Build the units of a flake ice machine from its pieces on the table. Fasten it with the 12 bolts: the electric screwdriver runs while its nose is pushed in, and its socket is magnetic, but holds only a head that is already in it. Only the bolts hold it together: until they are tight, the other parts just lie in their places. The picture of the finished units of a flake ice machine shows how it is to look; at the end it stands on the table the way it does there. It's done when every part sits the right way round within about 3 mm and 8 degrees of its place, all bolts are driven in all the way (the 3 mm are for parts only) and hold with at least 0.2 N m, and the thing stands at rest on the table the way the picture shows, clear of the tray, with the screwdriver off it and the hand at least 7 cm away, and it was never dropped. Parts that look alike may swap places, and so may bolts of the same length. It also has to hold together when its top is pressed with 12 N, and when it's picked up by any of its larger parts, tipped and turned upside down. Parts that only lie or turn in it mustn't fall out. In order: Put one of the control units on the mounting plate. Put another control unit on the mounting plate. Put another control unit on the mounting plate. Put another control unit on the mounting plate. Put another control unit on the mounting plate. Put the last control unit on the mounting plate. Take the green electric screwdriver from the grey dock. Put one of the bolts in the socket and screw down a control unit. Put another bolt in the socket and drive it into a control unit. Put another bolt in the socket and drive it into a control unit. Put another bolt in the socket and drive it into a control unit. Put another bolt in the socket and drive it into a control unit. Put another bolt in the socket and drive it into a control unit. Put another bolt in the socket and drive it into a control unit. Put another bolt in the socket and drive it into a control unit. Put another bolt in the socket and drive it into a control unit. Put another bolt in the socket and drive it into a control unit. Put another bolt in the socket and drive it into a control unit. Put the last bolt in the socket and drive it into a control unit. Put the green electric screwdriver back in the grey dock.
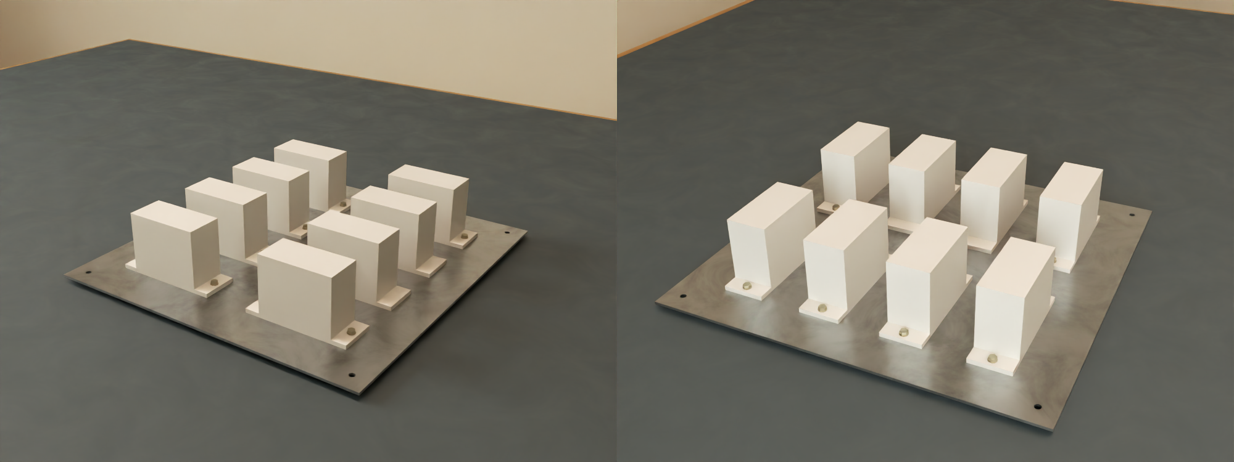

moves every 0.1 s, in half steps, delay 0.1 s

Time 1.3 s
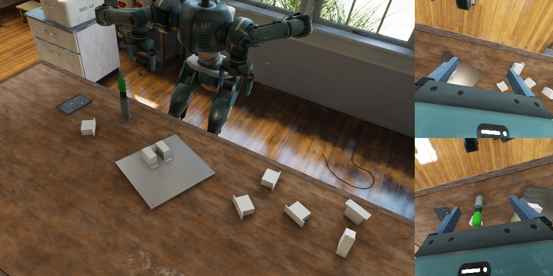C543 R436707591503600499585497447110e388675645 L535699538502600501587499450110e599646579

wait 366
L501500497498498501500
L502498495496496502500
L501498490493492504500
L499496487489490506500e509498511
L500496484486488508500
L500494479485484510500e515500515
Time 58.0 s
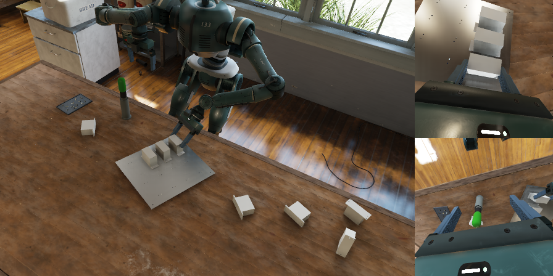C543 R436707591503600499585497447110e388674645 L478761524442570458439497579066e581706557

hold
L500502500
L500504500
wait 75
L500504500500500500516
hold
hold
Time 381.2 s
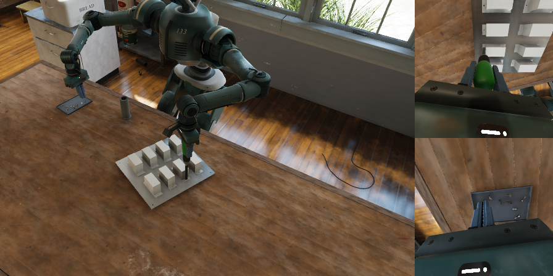C543 R357764601514598488445498416002e362698680 L491730480498600500457499590035e554677519

R578490409477500462500
R578490409477500462500 L502510499
R576490410478500464500
R575488413478500464500
R575486413478500464500 L500510500
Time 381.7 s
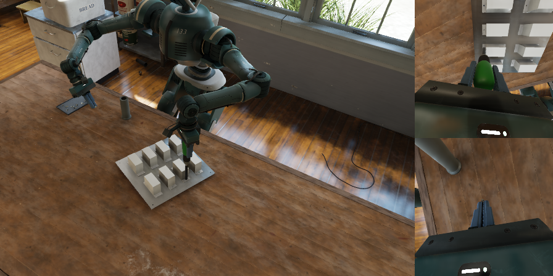C543 R377761577545584469445499416002e363705668 L491730480498600500457499590035e554677519

R574484411477500462500
R572484412477500462500
R571484413478500464500
R572484412478500464500
R572484412478502464500
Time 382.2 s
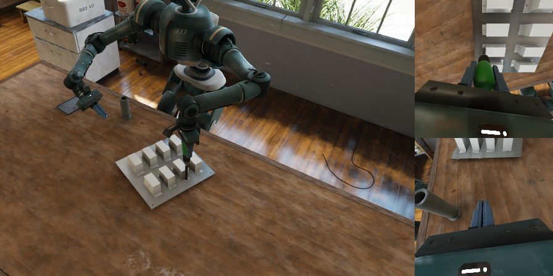C543 R396757554569557455446500416002e368716653 L491730480498600500457499590035e554677519

R569484414478502464500
R566482418478500464500 L500510500
R562484422479500466500
R554486432482502471500
R543488446486502478500
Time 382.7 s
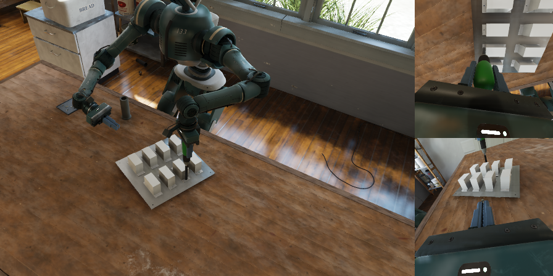C543 R414753533582523447446502416002e381727635 L491730480498600500457499590035e554677518

R533490461489500483500
R522494474493500488500
R514498483496500493500
L500510500
R501500497
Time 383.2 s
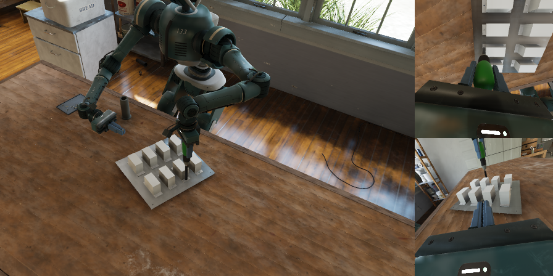C543 R421751524584509446446502416002e390730626 L491731480498600500457499590035e554678518

hold
hold
L500510500
hold
hold
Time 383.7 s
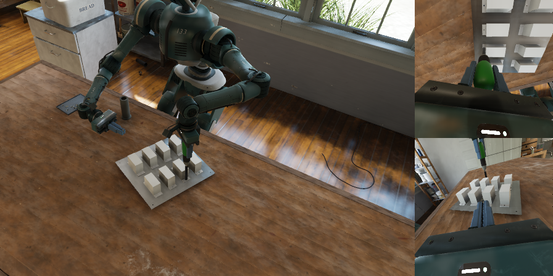C543 R421751524584509446446501416002e390730625 L491731480498600500457499590035e554678518

L500510500
hold
hold
hold
hold
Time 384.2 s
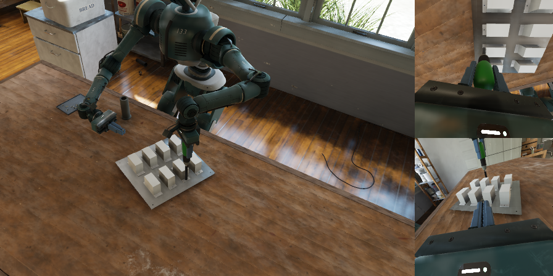C543 R421751524584509446446501416002e390730625 L491731480498600500456499590035e554678518

hold
hold
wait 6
L500506500
L502502499
L502490499
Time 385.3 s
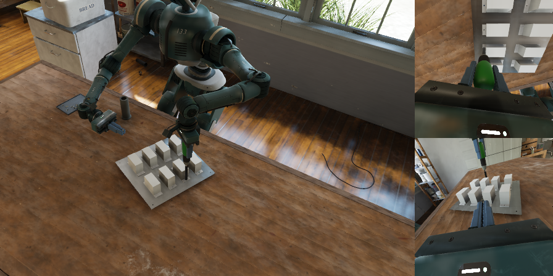C543 R421751524584509446446501416002e390730625 L491731480498600500457499590035e554678518

L502476499e501486502
L502452499
L500428500
L489426506
L476434515
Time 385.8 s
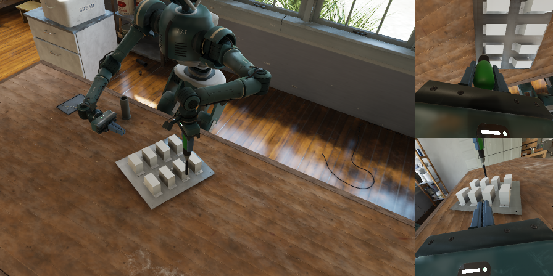C543 R421751524584509446446501416002e390730625 L491720479498600500457499590035e554674519

L456450531
L434466546
L421478555
L417482560
L417484560e443478488
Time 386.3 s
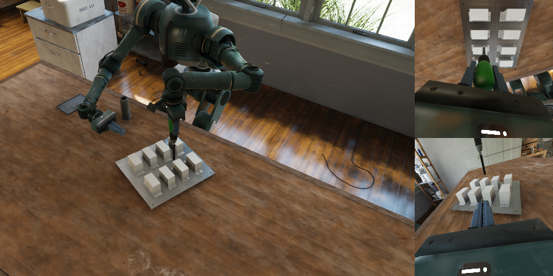C543 R421751524584509446446502416002e390730625 L476710490498600500457499590035e545670516

L415484561
L415482561
L415484561
L415482561
L415482561
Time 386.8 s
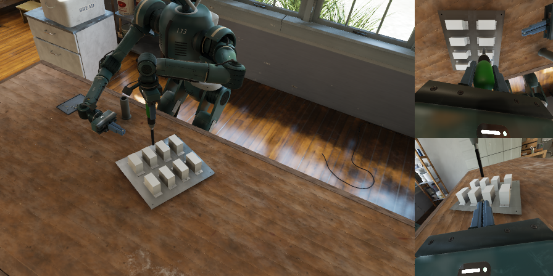C543 R421751524584509446446502416002e390730625 L454706506498600500457499590035e528665514

L415482561e421476510
L415484561
L415484561
L417484560
L435496547
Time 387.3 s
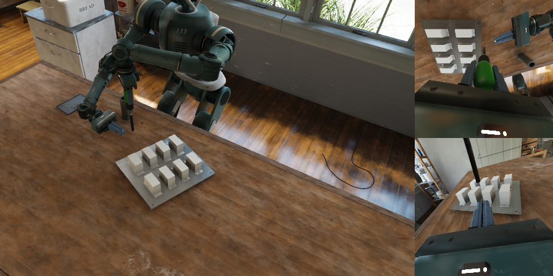C543 R421751524584509446446502416002e390730625 L431702522498600500457499590035e507660517

L459510529
L483514511
L495506503
hold
hold
hold
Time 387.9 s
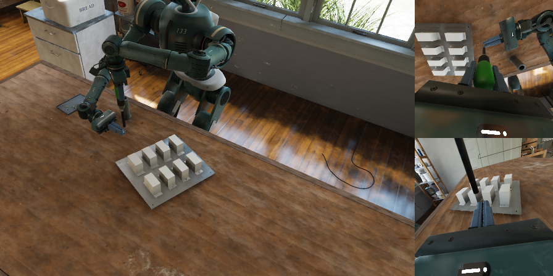C543 R421751524584509446446502416002e390730625 L424703527498600500457499590035e497660520

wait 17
L500500500
L497502499
L495506496
L493510495
L492514493
L494512497
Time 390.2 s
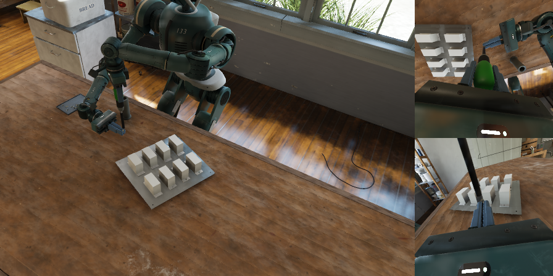C543 R421751524584509446446502416002e390730625 L423705527498600500457499590035e496661520

L496508497
L499506498
L500508500
L500508500
L500510500
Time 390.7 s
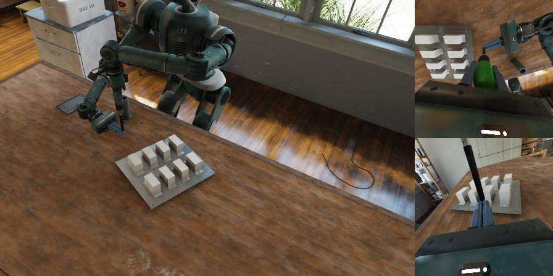C543 R421751524584510446446502416002e390730625 L422708526498600500457499590035e495662519

R500494500499500498500 L500512500
L501514502
R502492499 L501514502
hold
hold
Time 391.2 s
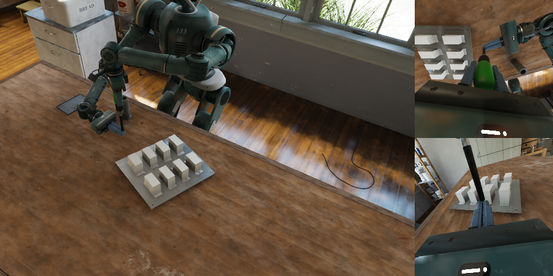C543 R421752524584510446446502416002e390730625 L422709526498600500457499590035e495663519

L500506500
L500500500
L500498500
L500498500
L500500500
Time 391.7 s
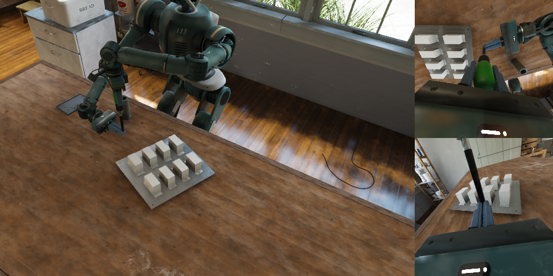C543 R421751524584509446446502416002e390730625 L422708526498600500457499590035e495663519

hold
hold
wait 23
R500498500499500498514
R500498500499500498507
hold
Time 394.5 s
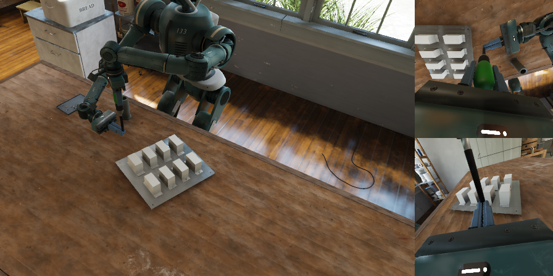C543 R421751524584509446446502416005e390730625 L422708526498600500457499590035e495662519

L501500502
R497500504 L501496502
R490498508 L501488502
R476500515501500502500 L513482495
R464502529506500506500 L539484480
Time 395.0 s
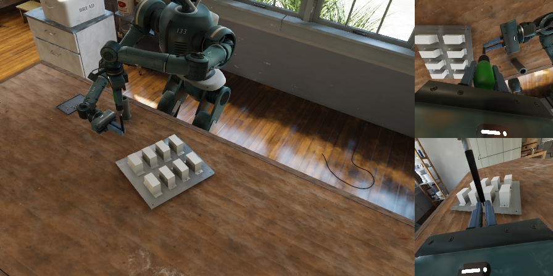C543 R420750525584508446446502416007e390730626 L422708526498600500457499590035e495662519

R452506545514502513500 L567492465
R444512565524502523500 L588500456
R438514578531502531500e426462577 L596504454e595506482
R435516584533502534500 L596508451
R432518588534504536500 L596508451
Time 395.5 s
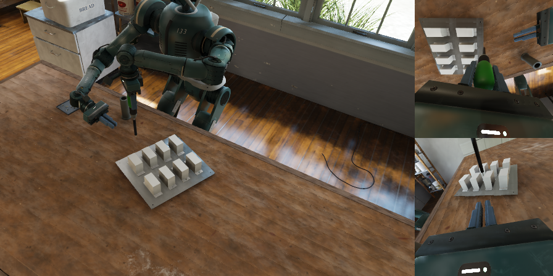C543 R407752538580530448444506417007e378725639 L439707518498600500457499590035e513663515

R432516588534506536500 L596508451
R432514588533506534500 L596508454
R432514588533506534500 L595508452
R432514588534508536500 L591510454
R430514589532508537500 L581516460e570514514
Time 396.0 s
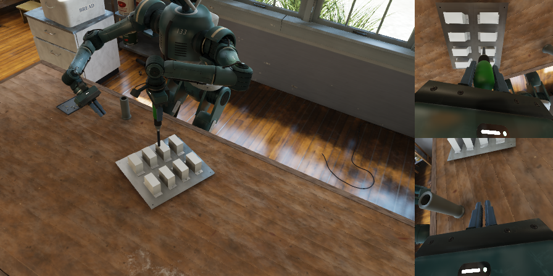C543 R389756562562567459437511423007e365712657 L464710505498600500457499590035e537668514

R429512592530508538500 L564528467
R429512592530510538500 L540542478
R428512590530510538500 L522552490
R426510589530510538500 L507550496
R426508589528510539500 L502544499
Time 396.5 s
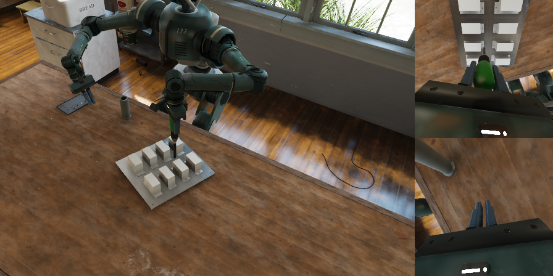C543 R371759586531592477427507433007e361700671 L479719497498600500457499590035e550673517

R430508584526510538500 L500530500
R441516576523510533500 L499516503
R460528552515506524500 L498504501
R479536528509504513500 L500500500
R492534511
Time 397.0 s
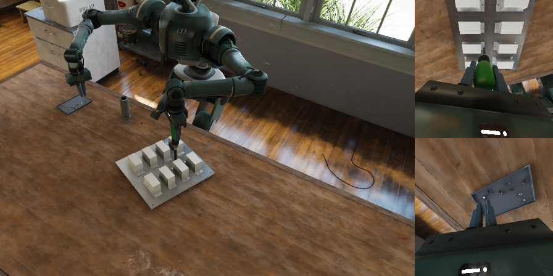C543 R354763606500600496420497440007e362696680 L479726497498600500457499590035e551675517

R499524503
R500512500
hold
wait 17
R501504497 L499498498
R503506496500502500500 L498498496
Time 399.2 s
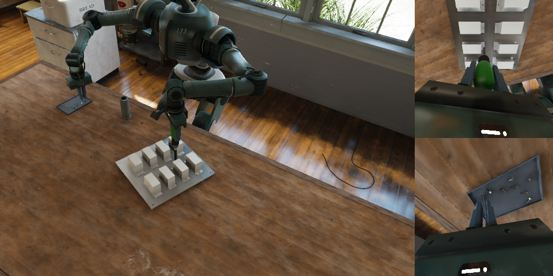C543 R353768607498600498420497440007e362697680 L479726497498600500457499590035e551675517

R504510495 L497500495
R503510496 L498502492
R502510499 L499502494
R500508500 L499502498
R500508500 L500504500
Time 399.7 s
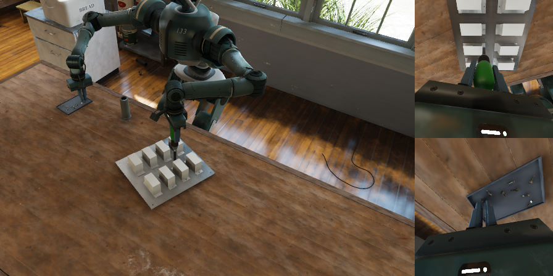C543 R354770606498600498419497441007e362698679 L479727496498600501457499590035e550675517

R500506500 L500504500
R502504499 L500504500
L500504500
hold
hold
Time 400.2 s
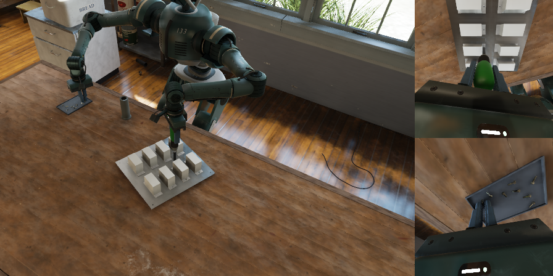C543 R354771606498600498419497441008e362699678 L479728496498600500457499590035e550676517

L501500502
hold
L500498500
hold
hold
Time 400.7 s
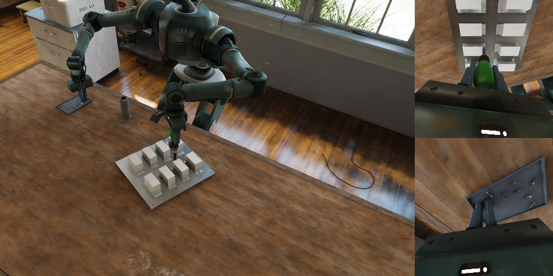C543 R354771606498600498419497441007e362699678 L479728496498600500457499590035e550676517

L498498501
hold
hold
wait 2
R499502503 L500500500
L500502500
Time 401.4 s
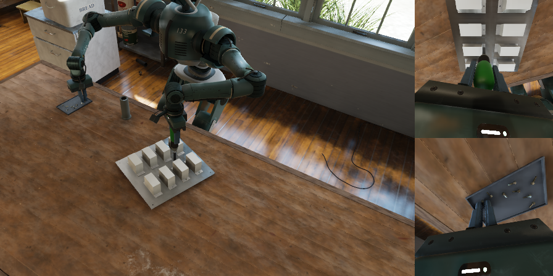C543 R354771606498600498419497441007e362699678 L479728496498600500457499590035e550676517

L500504500
R497502504500500500493 L500506500
L500508500
L500512500
hold
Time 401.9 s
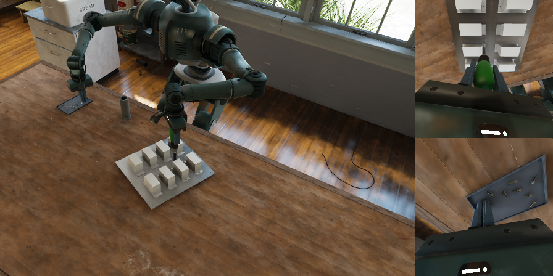C543 R354771607498600497419497441001e362699679 L479729496498600500457499590035e550676517

L500510500
hold
L500510500
hold
hold
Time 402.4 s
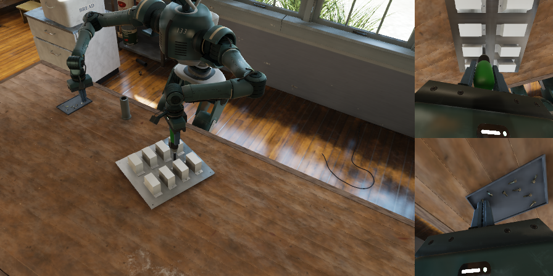C543 R354771607498600497419497441001e362699679 L479730496498600500457499590035e550676517

hold
R499500498
R499492498 L500510500
R503482496
R508468489498500496500
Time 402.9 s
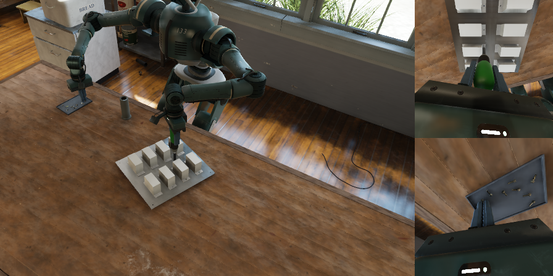C543 R354771607498600498419497441002e362698679 L479730496498600500457499590035e550676517

R519464476494498489500
R539470451486494478500
R559480429481490469500e495506471
R569486414475488463500 Le503498501
R575488408473488463500
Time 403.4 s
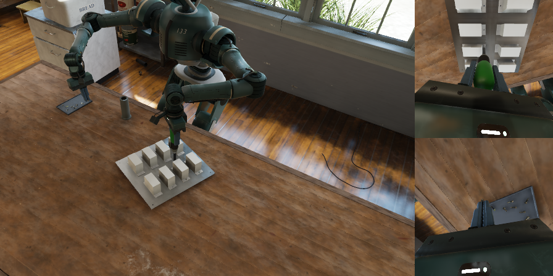C543 R363764595515598487422504437002e361698676 L479730496498600500457499590035e550677517

R577488407472490461500
R577488407472490461500
R577482407470490462500 L500510500
R577482407468490463500
R575484408468492463500
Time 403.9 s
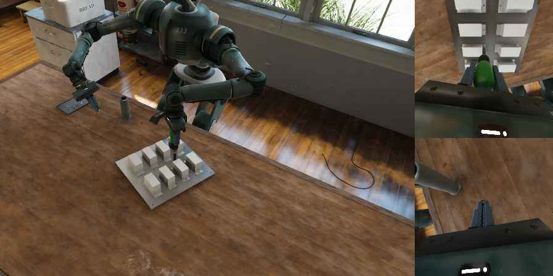C543 R384760570549580467432512427002e363705663 L479730496498600500457499590035e550676517

R575484408468492463500
R575484408467492466500
R573482409467494466500
R572482410467496466500
R569482414467496466500 L501510502
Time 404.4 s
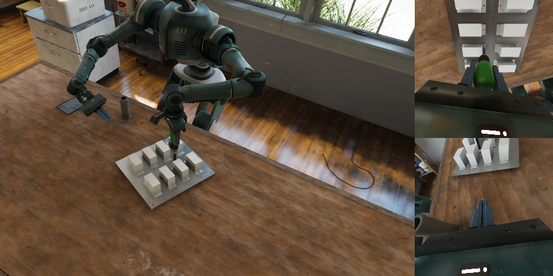C543 R403756546574548452441510420002e371718647 L479730496498600500457499590035e550676517

R566482420468496467500
R557484430471498473500
R545486441477500479500
R534490454482500485500
R523494471489500488500e525510470 L500510500
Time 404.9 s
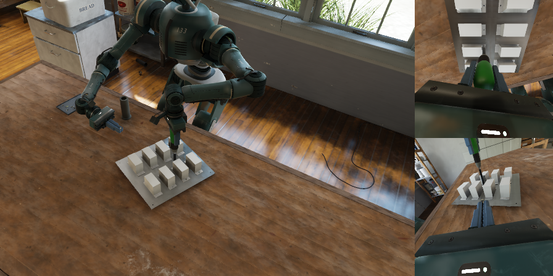C543 R418751527583515446445503416002e386728630 L479730496498600500457499590035e550676517

R514498483493500492500
R504498491
R503498496
hold
hold
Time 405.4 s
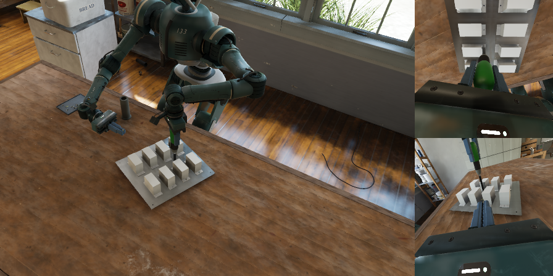C543 R421751524584509446446502416002e390730625 L479731496498600500457499590035e550677517

hold
hold
hold
L501510502
hold
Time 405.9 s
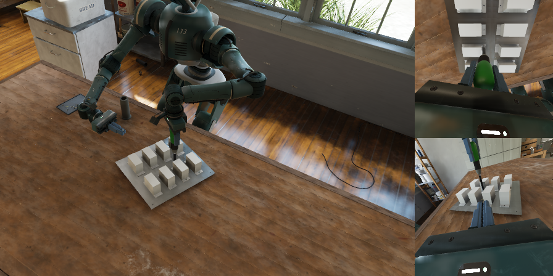C543 R421751524584509446446502416002e390730625 L479731496498600500457499590035e550677517

hold
hold
L500508500
hold
hold
hold
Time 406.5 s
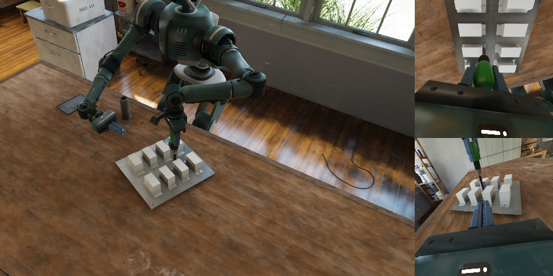C543 R421751524584509446446502416002e390730625 L479731496498600500457499590035e550677517

hold
L500504500
L500496500
L501482502
L501466502
L497438504e496476502
L492424507
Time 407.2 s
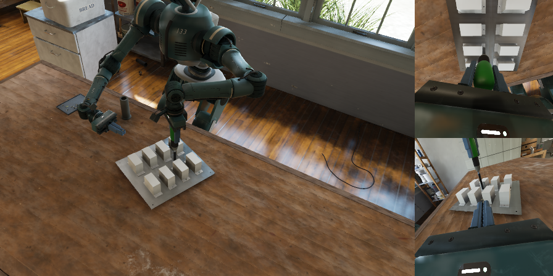C543 R421751524584509446446502416002e390730625 L479726496498600501457499590035e550676517

L480426513
L461438521
L437456535
L417470544
L411478549
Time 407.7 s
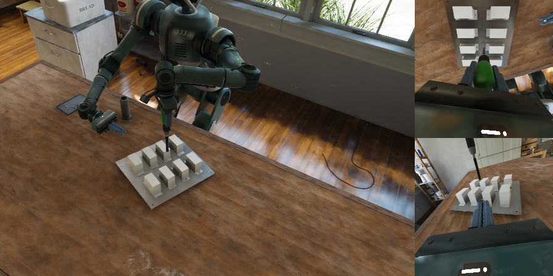C543 R421751524584509446446502416002e390731626 L469710502498600500457499590035e542669516

L410478552
L410478552e417474498
L408478553
L407478551
L409480550
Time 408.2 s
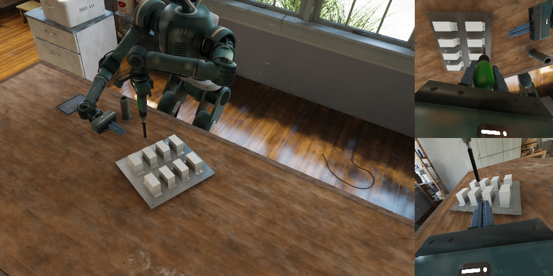C543 R421751524584509446446502416002e390730625 L445705515498600500457499590035e520663514

L409478550
L414480547
L438496537
L464510522
L486512508
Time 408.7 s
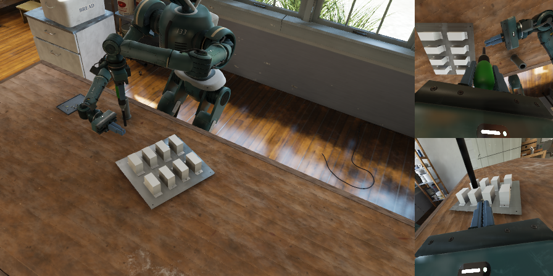C543 R421751524584509446446502416002e390730625 L424702527498600500457499590035e498659519

hold
hold
hold
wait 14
L500500500
L497504499
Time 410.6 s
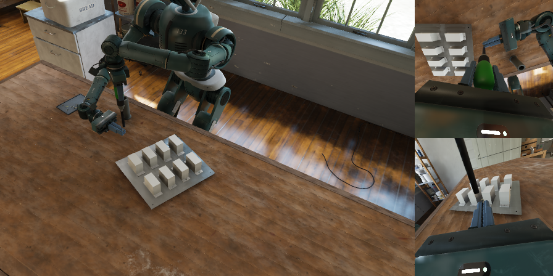C543 R421751524584509446446502416002e390730625 L423703527498600500457499590035e496660520

L494510497
L493514495
L494514494
L496510497
L497506499
